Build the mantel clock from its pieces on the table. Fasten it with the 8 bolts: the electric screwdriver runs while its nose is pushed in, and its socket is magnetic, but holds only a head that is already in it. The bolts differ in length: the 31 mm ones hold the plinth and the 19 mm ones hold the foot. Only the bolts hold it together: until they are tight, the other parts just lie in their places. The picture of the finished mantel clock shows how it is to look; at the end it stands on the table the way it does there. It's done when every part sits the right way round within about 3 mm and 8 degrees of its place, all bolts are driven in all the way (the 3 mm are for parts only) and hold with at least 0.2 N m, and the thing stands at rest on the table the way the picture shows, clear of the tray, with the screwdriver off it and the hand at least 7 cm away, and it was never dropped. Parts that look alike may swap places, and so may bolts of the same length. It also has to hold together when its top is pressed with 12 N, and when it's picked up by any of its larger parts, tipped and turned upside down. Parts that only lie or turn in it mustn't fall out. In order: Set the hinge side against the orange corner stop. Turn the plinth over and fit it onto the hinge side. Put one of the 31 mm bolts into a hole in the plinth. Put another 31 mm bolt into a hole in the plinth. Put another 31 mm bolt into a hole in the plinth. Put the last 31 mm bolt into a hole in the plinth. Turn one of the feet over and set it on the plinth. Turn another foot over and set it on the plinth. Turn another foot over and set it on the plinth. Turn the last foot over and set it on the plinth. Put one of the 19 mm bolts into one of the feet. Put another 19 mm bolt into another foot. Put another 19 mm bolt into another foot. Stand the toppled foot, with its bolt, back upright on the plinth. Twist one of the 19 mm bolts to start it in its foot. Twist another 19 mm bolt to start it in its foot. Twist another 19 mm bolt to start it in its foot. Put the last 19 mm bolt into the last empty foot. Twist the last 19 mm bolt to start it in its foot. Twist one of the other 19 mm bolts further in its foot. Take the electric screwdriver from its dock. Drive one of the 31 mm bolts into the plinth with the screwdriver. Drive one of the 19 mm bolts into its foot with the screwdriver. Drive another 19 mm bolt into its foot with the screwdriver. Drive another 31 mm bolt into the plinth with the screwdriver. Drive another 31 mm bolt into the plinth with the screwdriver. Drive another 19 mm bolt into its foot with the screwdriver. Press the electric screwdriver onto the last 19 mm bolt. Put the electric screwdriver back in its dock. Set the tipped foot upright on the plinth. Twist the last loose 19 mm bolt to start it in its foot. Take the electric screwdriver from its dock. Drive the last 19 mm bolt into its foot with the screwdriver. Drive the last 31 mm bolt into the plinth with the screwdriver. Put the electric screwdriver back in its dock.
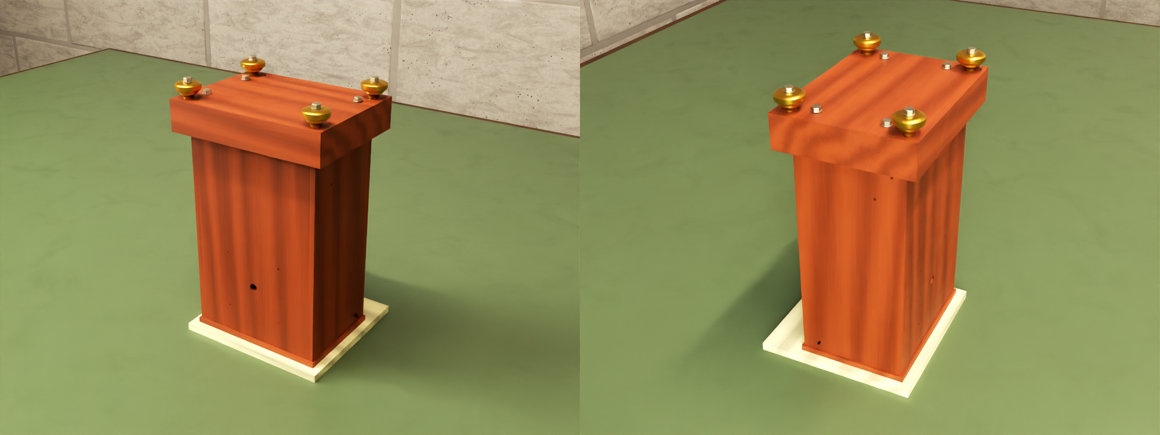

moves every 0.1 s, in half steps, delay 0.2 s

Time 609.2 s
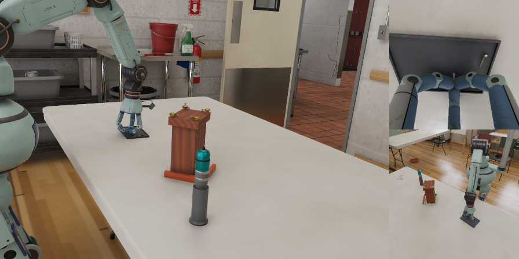C516 R442619622494600497502497400001t500492632i507504632m493504632e415485586

R505500502506464493500i494497496
R506500504507464495500
R506500504507464495500
R505500502506466493500
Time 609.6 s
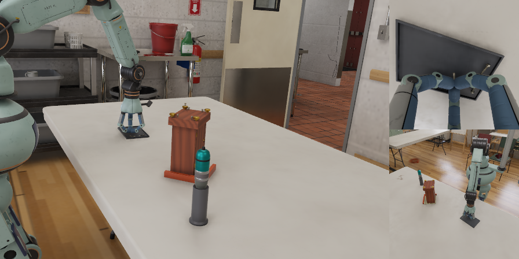C516 R443619623499600501529501404001t500492632i507504632m493504632e415483585

R505500502506466493500
R507498501507466495500
R505504502507472495500
R503512501504482498500
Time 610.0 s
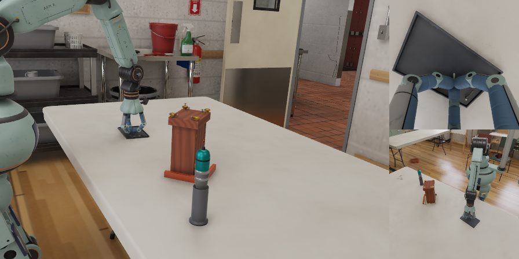C516 R445619624502600506554504416001t500492632i507504632m493504632e415482585

R500514500502492499500t500502499i497498498m503498498
Rt500501500i499500500m501500500
R500502500t500498500i502501500m498501500
Rt500497500
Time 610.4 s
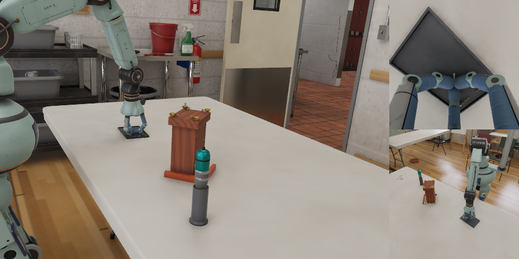C516 R445621624503600509563505423001t500492632i507504632m493504632e416483585

R500502500i502501500m498501500
hold
hold
Rm498501501
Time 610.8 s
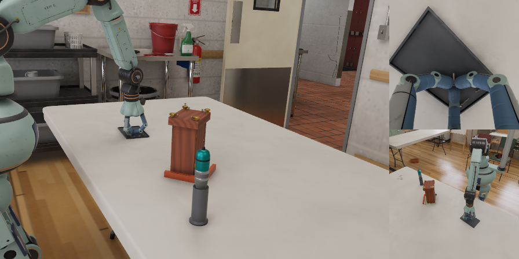C516 R445621624503600509563505423005t500489632i509505632m492505631e416483585

R498500501
hold
Rm498501501
hold
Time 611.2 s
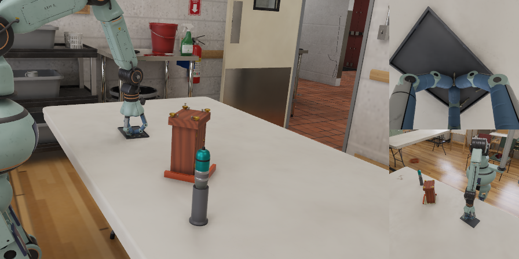C516 R445621624503600509563505423006t500489632i510505632m491505631e415483585

hold
hold
hold
Rm499501502
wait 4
